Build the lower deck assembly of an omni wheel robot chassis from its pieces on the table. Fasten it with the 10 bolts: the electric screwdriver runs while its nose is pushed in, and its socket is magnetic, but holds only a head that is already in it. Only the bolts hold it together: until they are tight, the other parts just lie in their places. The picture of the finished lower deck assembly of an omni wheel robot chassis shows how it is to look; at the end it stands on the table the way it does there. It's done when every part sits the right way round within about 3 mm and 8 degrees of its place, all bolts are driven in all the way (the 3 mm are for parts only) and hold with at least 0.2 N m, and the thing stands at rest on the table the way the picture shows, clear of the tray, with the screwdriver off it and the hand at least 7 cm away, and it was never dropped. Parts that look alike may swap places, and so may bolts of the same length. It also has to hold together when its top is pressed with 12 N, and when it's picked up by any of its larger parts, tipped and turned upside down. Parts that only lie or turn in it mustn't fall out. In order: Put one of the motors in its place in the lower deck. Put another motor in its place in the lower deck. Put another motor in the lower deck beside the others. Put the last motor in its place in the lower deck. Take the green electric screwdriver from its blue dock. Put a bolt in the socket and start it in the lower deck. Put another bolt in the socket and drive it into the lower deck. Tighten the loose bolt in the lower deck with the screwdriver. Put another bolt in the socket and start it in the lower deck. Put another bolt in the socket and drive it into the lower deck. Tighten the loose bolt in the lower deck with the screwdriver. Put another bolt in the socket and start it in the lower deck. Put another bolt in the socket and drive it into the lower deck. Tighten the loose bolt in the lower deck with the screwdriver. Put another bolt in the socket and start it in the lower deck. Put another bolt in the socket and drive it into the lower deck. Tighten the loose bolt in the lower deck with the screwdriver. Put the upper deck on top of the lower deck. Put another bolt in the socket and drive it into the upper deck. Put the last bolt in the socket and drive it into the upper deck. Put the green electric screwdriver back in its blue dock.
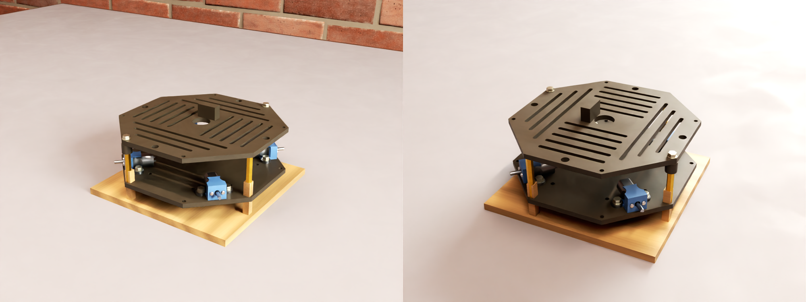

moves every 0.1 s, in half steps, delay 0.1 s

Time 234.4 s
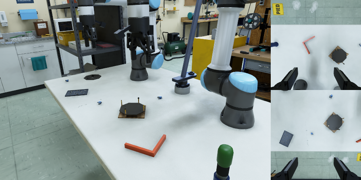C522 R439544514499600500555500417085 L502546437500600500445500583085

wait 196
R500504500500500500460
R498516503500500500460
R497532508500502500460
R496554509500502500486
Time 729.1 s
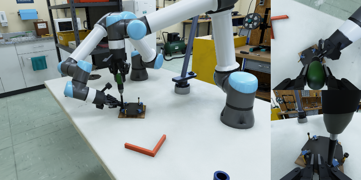C522 R474619498586546523523505403007 L476583493502600495418505557036

R445464498498490506500
R442474510498478510500
R442488528496464517500 L500486500
R446498546491452523500 L500472500
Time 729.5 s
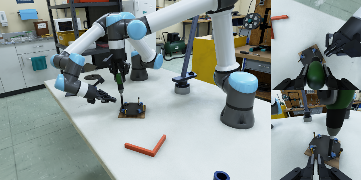C522 R460613502574556538542505409007 L476581493502600495418504557036

R449502552486446527500 L500448500
R446504553485442526500 L500430500
R445506552482440526500 L496428502500494500500
R447506551478442524500 L491444503500486500500
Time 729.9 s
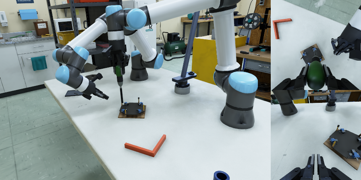C522 R448614513543573554574505433007 L475567493502600495416504554036

R449504549475442522500 L478466507502472501500
R447502548475442519500 L465486512502456501500
R447502548471442517500 L458496515503446499500
R448502547471442514500 L456496518503442502500
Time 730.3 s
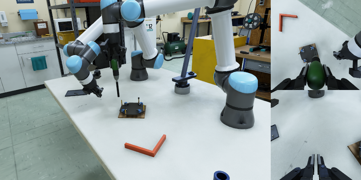C522 R438615523515585551593505464007 L469564495503600497404504527036

R450500548470442511500 L457496516502444504500
R451500546469444505500 L472498509500464503500
R468500532479462505500
R488500514492484504500
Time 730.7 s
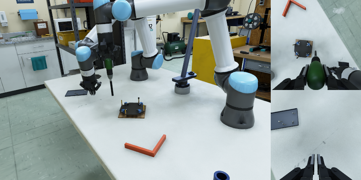C522 R428615532495594535600506499007 L463564497502600498400502500036

L500498500500500500500
R500500500 L500498500
hold
hold
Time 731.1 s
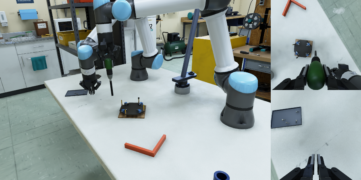C522 R428615532493594534600507500007 L463564498502600498400502500036

hold
R500500500
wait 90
R495500504496494499500 L496498502500496500500
R488502511491486499500 L492498504502488501500
R477502523485474497500 L488498504502482501500
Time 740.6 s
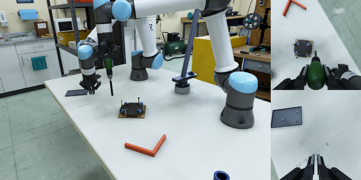C522 R427615533492595531600506505007 L462564498502600499400502496036

R466502532479460495500 L485498504500480500500
R458500539476452493500 L485498504500480500500
R458502544474448489500 L485498507502480501500
R456502545475446487500 L484496506500480503500
